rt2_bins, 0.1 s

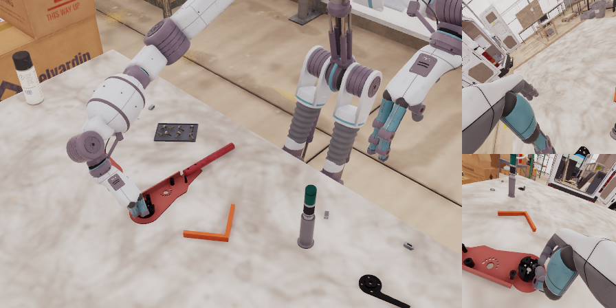R 780 -89 790, -23 -3 -97, 12 99 -6, 0, tips 25 45 133, 27 71 135, 9 56 79. L 556 551 1314, 0 0 -100, -100 0 0, 119, tips 21 13 152, 30 -130 154, 6 -130 154. Base. Camera 1337 900 1970, -52 -54 -66, -70 71 -3

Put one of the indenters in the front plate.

0 128 128 127 128 127 129 255 128 128 128 128 128 128 128 128 128 128 128 128 128 128 128 0 128 128 128 128 128 128 128 128 128 128 128 128
